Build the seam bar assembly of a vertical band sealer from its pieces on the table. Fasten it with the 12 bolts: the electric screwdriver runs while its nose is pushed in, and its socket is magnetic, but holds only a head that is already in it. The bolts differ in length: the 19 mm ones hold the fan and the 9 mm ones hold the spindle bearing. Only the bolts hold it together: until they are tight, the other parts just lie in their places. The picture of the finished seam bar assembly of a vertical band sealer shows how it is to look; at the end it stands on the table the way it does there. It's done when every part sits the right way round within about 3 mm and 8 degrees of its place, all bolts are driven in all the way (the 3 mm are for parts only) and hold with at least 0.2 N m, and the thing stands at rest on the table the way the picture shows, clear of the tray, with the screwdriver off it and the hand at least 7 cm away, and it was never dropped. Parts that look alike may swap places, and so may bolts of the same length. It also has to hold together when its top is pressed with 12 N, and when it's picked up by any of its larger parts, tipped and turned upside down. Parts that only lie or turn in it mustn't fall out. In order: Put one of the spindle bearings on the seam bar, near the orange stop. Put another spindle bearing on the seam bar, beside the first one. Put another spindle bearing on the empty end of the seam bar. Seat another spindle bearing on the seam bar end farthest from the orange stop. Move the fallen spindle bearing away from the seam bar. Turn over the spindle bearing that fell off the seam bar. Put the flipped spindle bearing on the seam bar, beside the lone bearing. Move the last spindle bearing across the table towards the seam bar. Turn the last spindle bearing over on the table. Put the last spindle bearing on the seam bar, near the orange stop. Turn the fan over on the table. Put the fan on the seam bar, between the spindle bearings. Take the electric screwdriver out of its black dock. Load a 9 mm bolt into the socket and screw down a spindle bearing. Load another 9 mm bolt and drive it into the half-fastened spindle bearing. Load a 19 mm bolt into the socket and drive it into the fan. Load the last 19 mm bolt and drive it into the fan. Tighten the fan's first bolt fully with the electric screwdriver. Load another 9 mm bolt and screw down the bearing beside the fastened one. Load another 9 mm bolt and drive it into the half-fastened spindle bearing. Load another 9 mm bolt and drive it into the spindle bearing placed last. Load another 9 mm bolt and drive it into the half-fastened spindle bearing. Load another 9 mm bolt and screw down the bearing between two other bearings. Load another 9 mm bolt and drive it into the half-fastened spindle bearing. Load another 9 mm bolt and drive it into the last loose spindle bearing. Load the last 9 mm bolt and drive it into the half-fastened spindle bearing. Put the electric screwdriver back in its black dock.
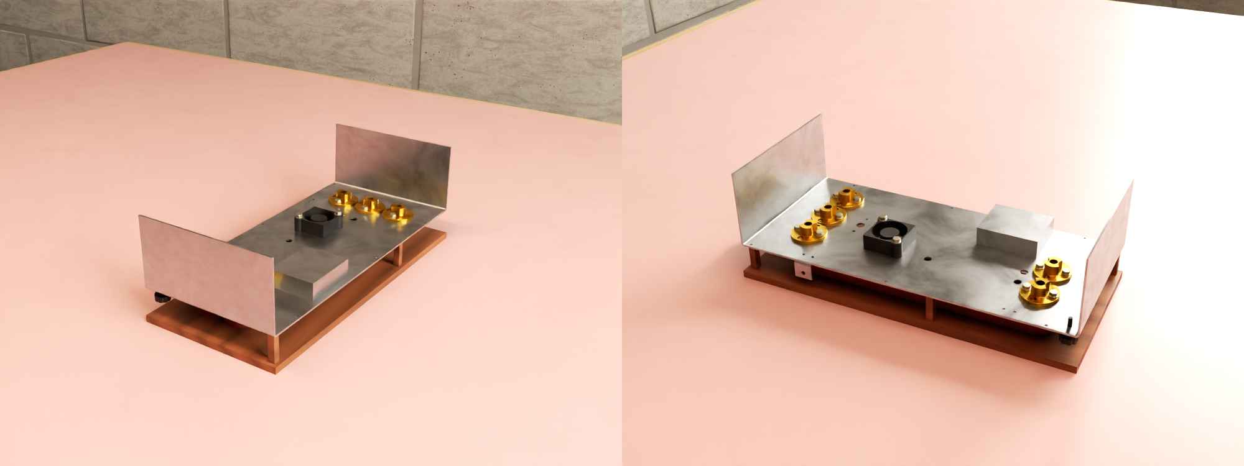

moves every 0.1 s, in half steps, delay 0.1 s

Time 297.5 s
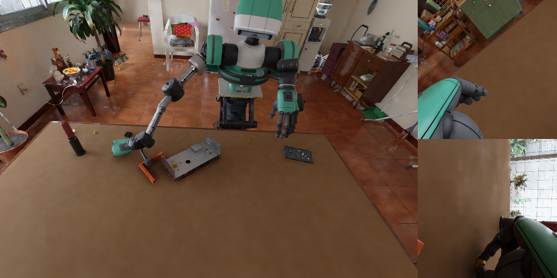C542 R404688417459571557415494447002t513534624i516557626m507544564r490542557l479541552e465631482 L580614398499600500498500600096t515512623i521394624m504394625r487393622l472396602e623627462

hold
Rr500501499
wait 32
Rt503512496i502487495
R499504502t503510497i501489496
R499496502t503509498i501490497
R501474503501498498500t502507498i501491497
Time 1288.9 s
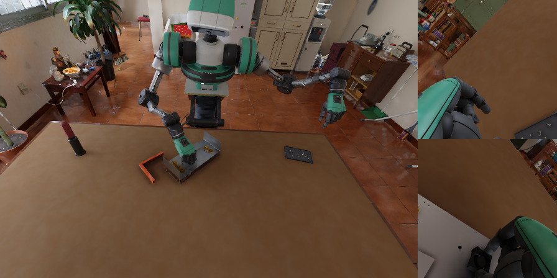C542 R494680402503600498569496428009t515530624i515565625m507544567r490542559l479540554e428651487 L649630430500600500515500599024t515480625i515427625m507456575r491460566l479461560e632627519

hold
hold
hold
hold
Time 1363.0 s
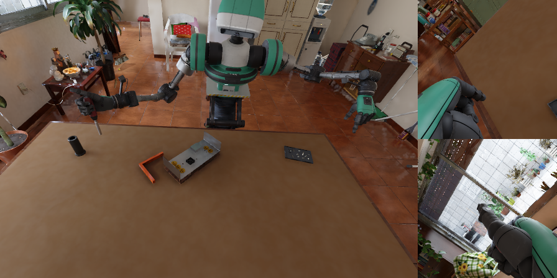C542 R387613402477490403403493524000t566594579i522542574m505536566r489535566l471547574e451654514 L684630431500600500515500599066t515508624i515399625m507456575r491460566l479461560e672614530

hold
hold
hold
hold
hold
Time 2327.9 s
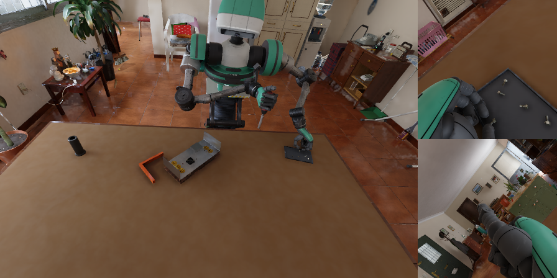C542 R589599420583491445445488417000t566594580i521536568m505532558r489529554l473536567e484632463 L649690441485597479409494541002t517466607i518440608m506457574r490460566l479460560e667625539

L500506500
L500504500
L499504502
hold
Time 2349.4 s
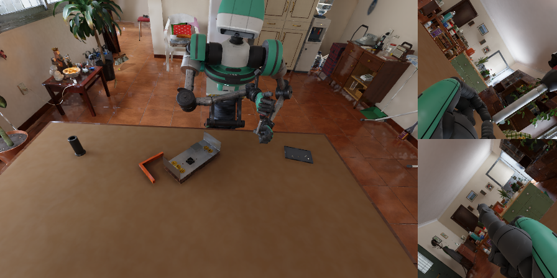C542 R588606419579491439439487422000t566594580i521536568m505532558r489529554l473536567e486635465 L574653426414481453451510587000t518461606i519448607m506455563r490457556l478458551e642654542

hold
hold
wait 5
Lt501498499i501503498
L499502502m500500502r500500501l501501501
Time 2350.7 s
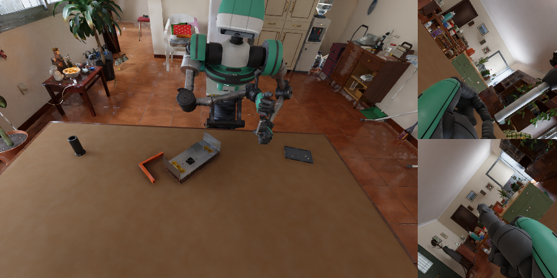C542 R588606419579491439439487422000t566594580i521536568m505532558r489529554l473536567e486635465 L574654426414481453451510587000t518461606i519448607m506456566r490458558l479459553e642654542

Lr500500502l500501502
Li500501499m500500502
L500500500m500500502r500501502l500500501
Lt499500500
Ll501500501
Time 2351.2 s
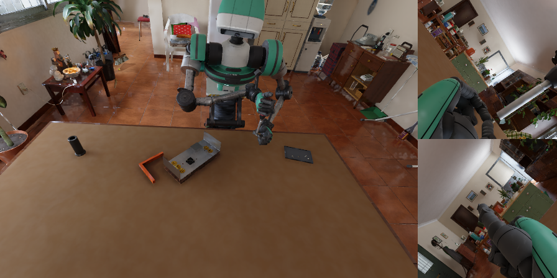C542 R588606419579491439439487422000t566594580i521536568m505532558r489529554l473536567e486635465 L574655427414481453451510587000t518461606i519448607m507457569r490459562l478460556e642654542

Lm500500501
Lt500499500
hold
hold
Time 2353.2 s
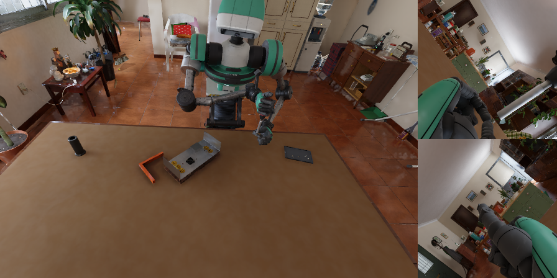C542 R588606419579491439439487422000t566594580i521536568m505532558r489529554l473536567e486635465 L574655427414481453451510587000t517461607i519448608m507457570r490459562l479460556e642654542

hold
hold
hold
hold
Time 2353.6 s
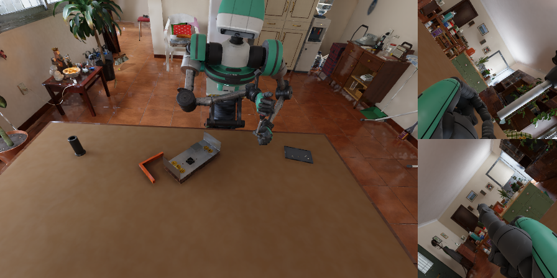C542 R588606419579491439439487422000t566594580i521536568m505532558r489529554l473536567e486635465 L574655427414481453451510587000t518461606i519448608m507457570r490459562l479460556e642654542

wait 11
Lt499499500
hold
hold
hold
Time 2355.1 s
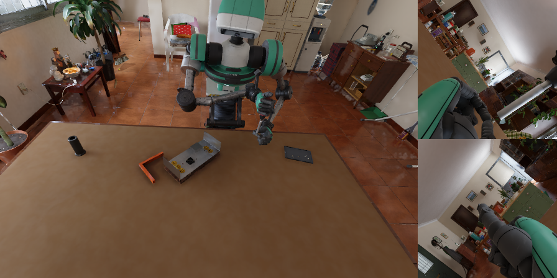C542 R588606419579491439439487422000t566594580i521536568m505532558r489529554l473536567e486635465 L574655427414481453451510587000t517461606i519448608m507457570r490459562l479460556e642654542

hold
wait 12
Lt501499499
hold
hold
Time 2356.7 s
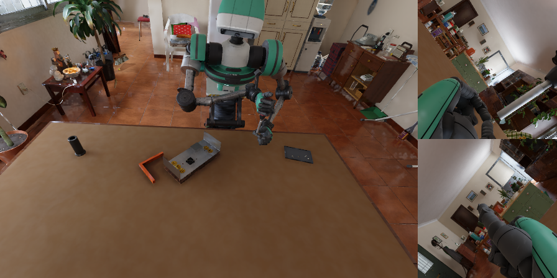C542 R588606419579491439439487422000t566594580i521536568m505532558r489529554l473536567e486635465 L574655427414481453451510587000t517461606i519448608m507457570r490459562l479460556e642654542

Lt500499500
hold
hold
hold
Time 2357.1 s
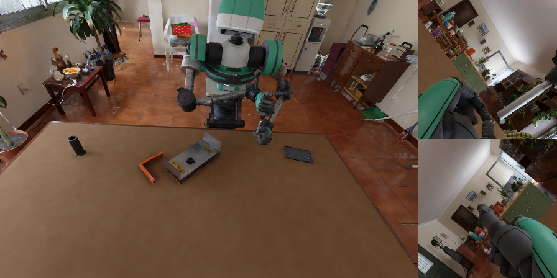C542 R588606419579491439439487422000t566594580i521536568m505532558r489529554l473536567e486635465 L574655427414481453451510587000t518461606i519448608m507457570r490459562l479460556e642654542

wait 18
Li500502499
hold
hold
hold
hold
hold
hold
hold
hold
hold
hold
hold
hold
hold
L502498501t500497498i501504497
L502496501501500503500t500496498i501505497m500500497r500499498l500500498
L502494501r500500497
L499494502i501506497m500500497l500500498
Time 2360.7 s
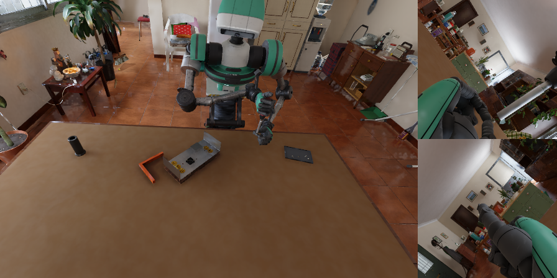C542 R588606419579491439439487422000t566594580i521536568m505532558r489529554l473536567e486635465 L575655427414481453451509587000t518461606i519448608m507457570r490459562l479460556e643654542

L499494502t500495498m500500497r499500497l500499498
L500494500m500500497l500499498
L500494500i501505496m500500497r500499498l500499498
L500494500t500495497m500499498r500499498l500499498
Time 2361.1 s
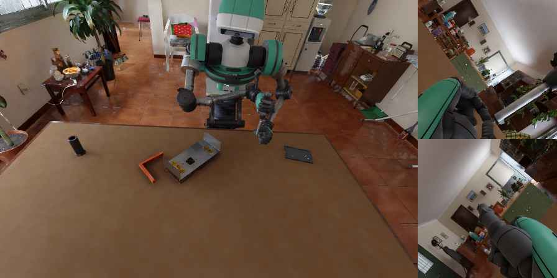C542 R588606419579491439439487422000t566594580i521536568m505532558r489529554l473536567e486635465 L575654427414480453451509587000t518461607i519449608m507457565r490459558l479459553e642654542

L500494500
Lm500499499r500499499
L499498502500494500500
L499500502500486500500r500499499
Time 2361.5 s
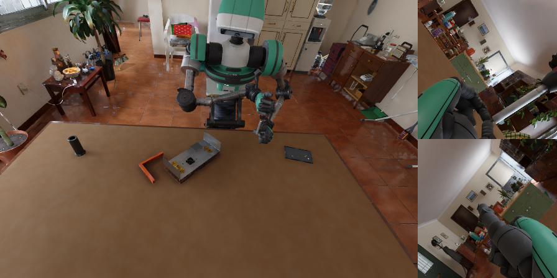C542 R588606419579491439439487422000t566594580i521536568m505532558r489529554l473536567e486635465 L575653427414480453451509587000t518461606i519448608m507456563r490458556l478458551e642654542

L497500501500486500500
hold
L498498499500504500500
L500498500500512500500
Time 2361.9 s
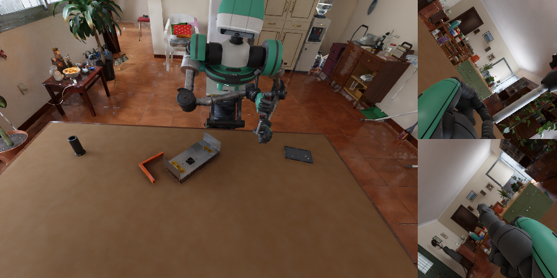C542 R588606419579491439439487422000t566594580i521536568m505532558r489529554l473536567e486635465 L574653426417480447445509583000t518461606i519448608m507455563r490457556l478458551e635657546

L500498500500518500500
L502500501500520500500
L503500502500516500500
hold
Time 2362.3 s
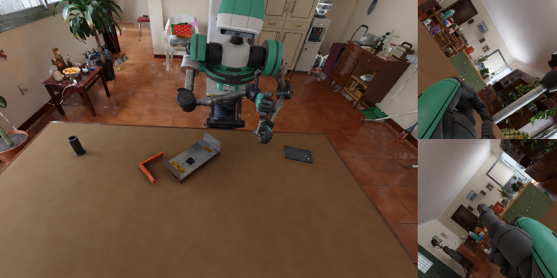C542 R588606419579491439439487422000t566594580i521536568m505532558r489529554l473536567e486635465 L574653427412480456454509588000t517461606i519448608m507455563r490457556l478458551e645652540

L501498503500498500500
L499498502500488500500
L497498501500486500500
hold
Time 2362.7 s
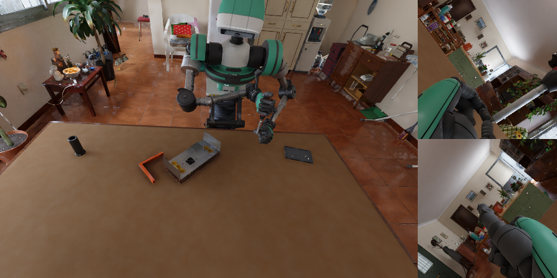C542 R588606419579491439439488422000t566594580i521536568m505532558r489529554l473536567e486635465 L575653427412480457455509589000t517461606i519448608m507455563r490457556l478458551e645652540

L498498499
Lt500496498
hold
hold
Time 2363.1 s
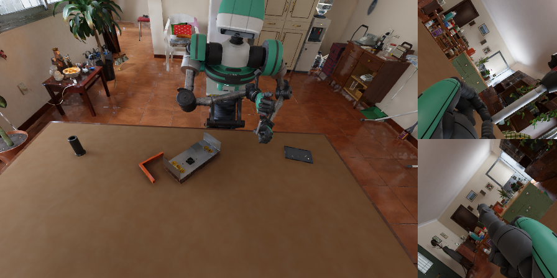C542 R588606419579491439439487422000t566594580i521536568m505532558r489529554l473536567e486635465 L574653426414480453451509587000t517461606i519448608m507455563r490457556l478458551e642654543

hold
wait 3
Lt500497499i501505497
L500498500t500498499i501504497m500500501r500500501l500500501
Lm500500502r500500502
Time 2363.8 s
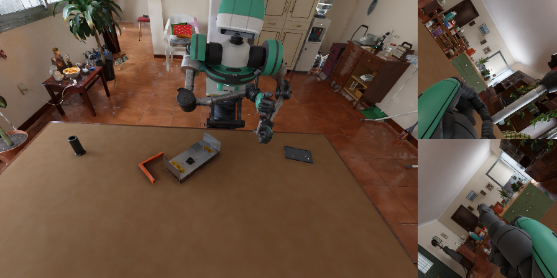C542 R588606419579491439439487422000t566594580i521536568m505532558r489529554l473536567e486635465 L574653426414480453451509587000t517461606i519448608m507455563r490457556l478458551e642654543

L502496501t500499499i501503498m500501503r500501503l501501502
L501496503m500501503r500501503l501501503
Li500502499m500500503
Lm500500503r500501502l500501502
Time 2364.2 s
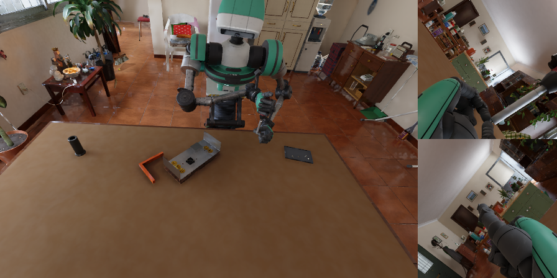C542 R588606419579491439439488422000t566594580i521536568m505532558r489529554l473536567e486635465 L574653427414480453451509587000t517462606i520449607m507456566r490458559l479459554e642654543

hold
Lm500500502r500500502l500501502
L500502500
L500506500i500501499
L500510500m499500501
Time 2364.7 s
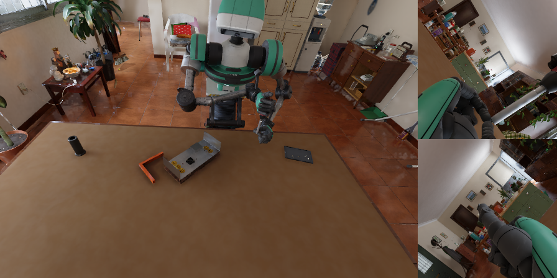C542 R588606419579491439439488422000t566594580i521536568m505532558r489529554l473536567e486635465 L574653427414480453451509587000t517462606i519449608m507456569r490459562l478461556e642654543

L500510500t500499500
L500508500t500499500r500501501
L499506502m500500501
Li500501500
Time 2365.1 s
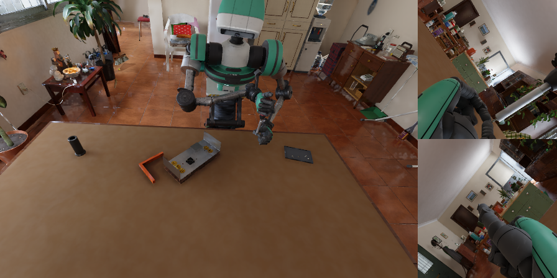C542 R588606419579491439439488422000t566594580i521536568m505532558r489529554l473536567e486635465 L574655427414480453451509587000t517461606i519449607m506456570r490459563l478461556e642654542

hold
hold
L500500500
hold
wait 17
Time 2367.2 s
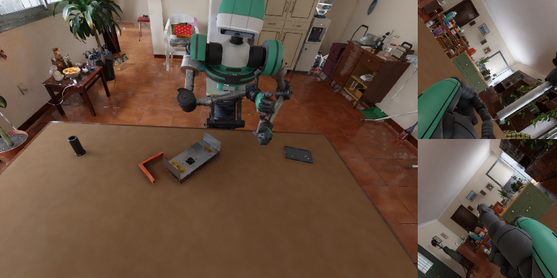C542 R588606419579491439439487422000t566594580i521536568m505532558r489529554l473536567e486635465 L574655427414480453451509587000t517461606i519449608m506457570r490460563l478461556e642654542

hold
hold
hold
hold
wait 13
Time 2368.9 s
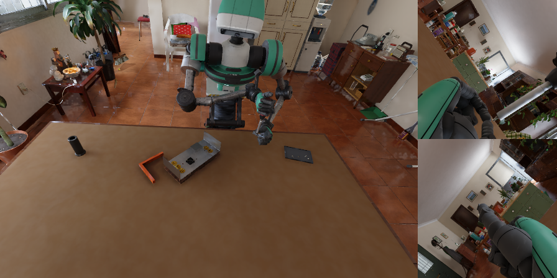C542 R588606419579491439439487422000t566594580i521536568m505532558r489529554l473536567e486635465 L574655427414480453451509587000t517461606i519449608m506457570r490460563l478461556e642654542

hold
hold
hold
hold
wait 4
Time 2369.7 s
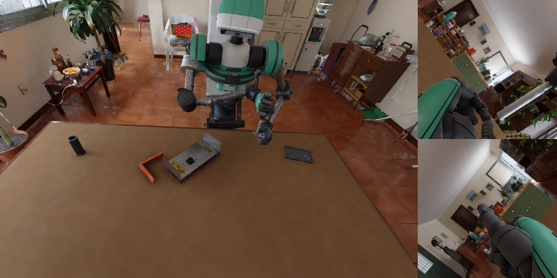C542 R588606419579491439439487422000t566594580i521536568m505532558r489529554l473536567e486635465 L574655427414480453451509587000t517461606i519449608m506457570r490460563l478461556e642654542

hold
hold
hold
hold
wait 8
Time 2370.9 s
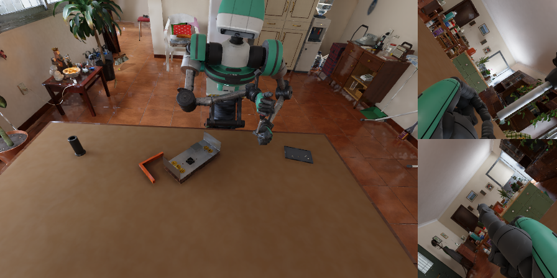C542 R588606419579491439439487422000t566594580i521536568m505532558r489529554l473536567e486635465 L574655427414480453451509587000t517461606i519449608m506457570r490460563l478461556e642654542

hold
hold
hold
hold
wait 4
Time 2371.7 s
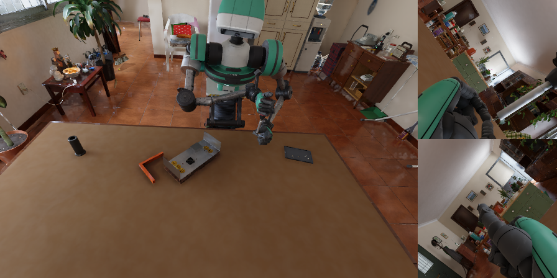C542 R588606419579491439439487422000t566594580i521536568m505532558r489529554l473536567e486635465 L574655427414480453451509587000t517461606i519449608m506457570r490460563l478461556e642654542

hold
hold
hold
hold
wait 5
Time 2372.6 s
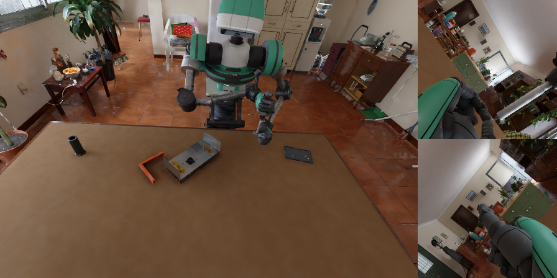C542 R588606419579491439439487422000t566594580i521536568m505532558r489529554l473536567e486635465 L574655427414480453451509587000t517461606i519449608m506457570r490460563l478461556e642654542

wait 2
Li500499500m500500501r500500501l501500501
Lt500503500i499495500m500500502r500500502l500500502
Lt500504500i499493500m500500502
Lt500504500i499494500m500500502r500500502l500500502
Lm500500502
hold
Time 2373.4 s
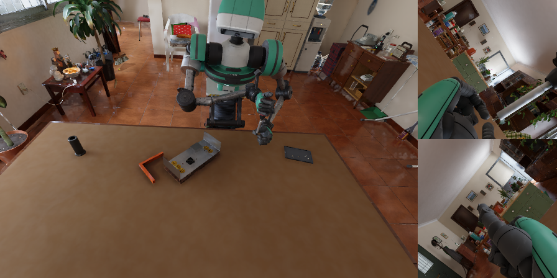C542 R588606419579491439439487422000t566594580i521536568m505532558r489529554l473536567e486635465 L574655427414480453451509587000t517464606i518442607m506457573r490460565l478461559e642654542

R500494500
R500490500
R501486503
R496486499e500490493
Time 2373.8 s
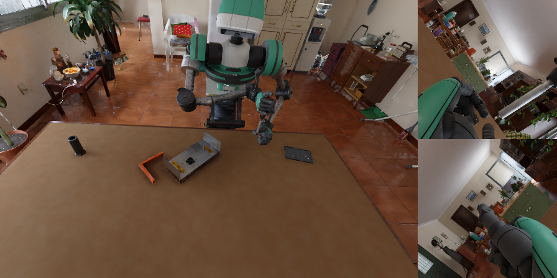C542 R588605419579491439439488422000t566594580i521536568m505532558r489529554l473536567e486635465 L574655427414480453451509587001t517465606i518441608m506457574r490460566l479461559e642654542

R472490488502506501500 L488498492501502496500
R443498474502512501500 L475496483502506489500
R417506462500514500500e441496509 L463494473503510485500
R404510453500516500500 L456496468504512483500
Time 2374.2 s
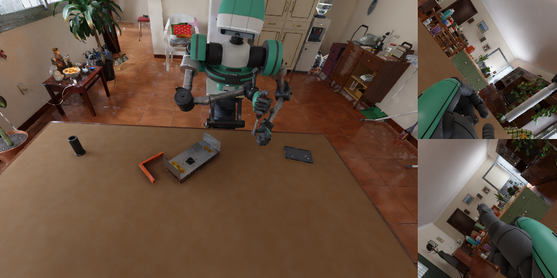C542 R581604416576492435435488425000t566594580i521536568m505532558r489529554l473536567e483634464 L571655425412484455453510588001t517465606i518441608m506457574r490460566l479461559e641655540

R399510450499518502500 L454496465503512481500
R402510449499520502500e436492517 L451494465504512479500
R402510452500520500500 L451492465504514479500
R399512453502518501500 L450492467506514480500
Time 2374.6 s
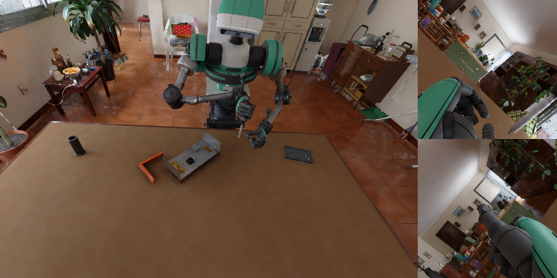C542 R561606405567491427426487434000t566594580i521536568m505532558r489529554l473536567e469633467 L561654418407497463463513592001t517465606i518441608m506457574r490460566l479461559e639658531

R397516453502518501500e438488524 L451494465506512480500
R397516453500520500500 L451494465504512479500
R399520453500520500500 L453496466504512479500
R402524452502520501500e457488524 L453494466504514479500
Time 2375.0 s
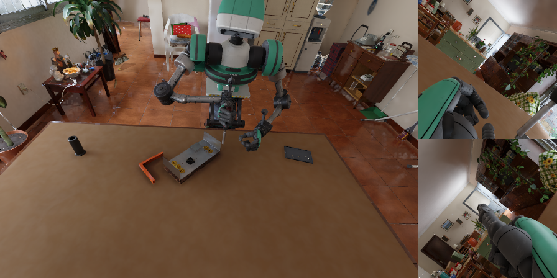C542 R540609395557491419418487444000t566594580i521536568m505532558r489529554l473536567e456631472 L551654411405511472473514595001t517465606i518441608m506457574r490460566l479461559e635659520

R403524455502518501500 L450496467504514479500
R400524455500518500500 L450496467504512479500
R401530458500520500500e468492522 L449502468506512480500
R402532459500520500500 L450502467504512479500
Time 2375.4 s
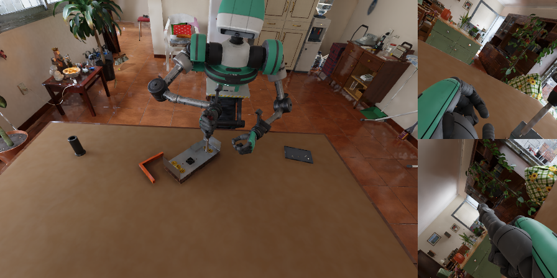C542 R520615385547491412412487454000t566594580i521536568m505532558r489529554l473536567e448629478 L541654404405525481484514598001t517465606i518441608m506457574r490460566l479461559e632658507

R405532459502520501500 L449502464503512481500
R405532459502518501500 L449502464503512481500
R409530464502518501500e485492512 L448502466504514479500
R419530470502516501500 L450504467504514479500
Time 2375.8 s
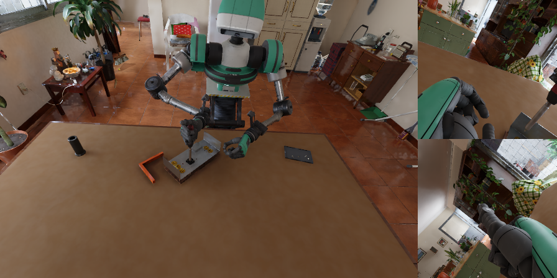C542 R502621377536491407407487465000t566594580i521536568m505532558r489529554l473536567e443628481 L532655398408537489494513599001t517465606i518441608m506457574r490460566l479461559e627654493

R448532480502510501500 L450504467504512479500
R476538489 L450508467506512480500
R495534497500502500500 L449508464503512481500
R498528499 L449510464503512481500
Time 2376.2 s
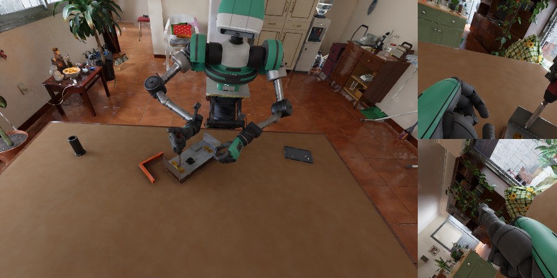C542 R490628372530491405405487472000t566594580i521536568m505532558r489529554l473536567e442628483 L522657392413550500505509599001t517465606i518441608m506457574r490460566l479461559e620647480

R501520503 L451508465504512479500
R501510503 L451508465504512479500
R502504501503500499500 L450510467503512481500
L451510470503510481500
